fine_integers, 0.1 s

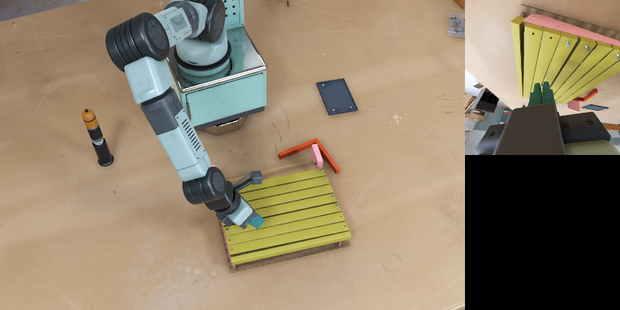R 486 -57 120, 5 50 -86, -96 -22 -19, 6. Camera 1105 -281 1219, -60 17 -78, 33 94 -5
48561,-5720,11992,-21268,16033,3738,622

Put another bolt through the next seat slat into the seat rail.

48527,-10468,11431,-19652,17854,4488,504
